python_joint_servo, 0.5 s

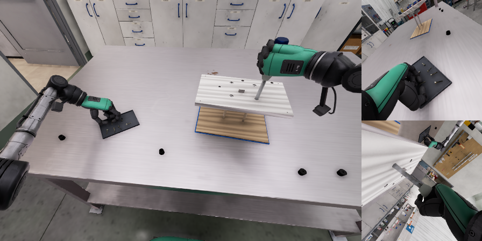R joints 59 67 -50 112 87 -18 -104, 625 -183 274, 99 8 -9, -10 98 -16, 0, tips 35 64 102, 20 38 67, 5 36 67, -9 33 63, -22 31 60. L joints 48 38 -13 54 80 -92 -74, 544 354 -1, -13 -14 -98, -39 92 -8, 3, tips 18 -34 106, 18 -61 108, 6 -43 74, -10 -41 66, -21 -39 60. Torso joints 206. Base. Head 6 39. Camera 157 9 491, 66 8 -75, 11 -99 -2
right.servo_j([1.034, 1.176, -0.866, 1.962, 1.518, -0.309, -1.812])
right.gripper.move(0.000)
right.move_thumb(0.035, 0.064, 0.102)
right.move_index(0.020, 0.038, 0.067)
right.move_middle(0.005, 0.036, 0.067)
right.move_ring(-0.009, 0.033, 0.063)
right.move_little(-0.022, 0.031, 0.060)
left.servo_j([0.832, 0.663, -0.235, 0.949, 1.403, -1.605, -1.297])
left.gripper.move(0.003)
left.move_thumb(0.018, -0.034, 0.106)
left.move_index(0.018, -0.061, 0.108)
left.move_middle(0.006, -0.043, 0.074)
left.move_ring(-0.010, -0.041, 0.066)
left.move_little(-0.021, -0.039, 0.060)
torso.move(0.206)
base.move(0.000, 0.000, 0.000)
head.move(0.109, 0.678)

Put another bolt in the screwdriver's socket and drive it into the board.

right.servo_j([1.019, 1.172, -0.872, 1.957, 1.516, -0.282, -1.834])
right.move_thumb(0.034, 0.065, 0.102)
right.move_index(0.021, 0.045, 0.058)
right.move_middle(0.005, 0.044, 0.060)
right.move_ring(-0.010, 0.044, 0.054)
right.move_little(-0.023, 0.042, 0.048)
left.servo_j([0.838, 0.658, -0.238, 0.937, 1.400, -1.603, -1.302])
left.move_thumb(0.018, -0.035, 0.106)
left.move_index(0.018, -0.059, 0.107)
head.move(0.111, 0.678)
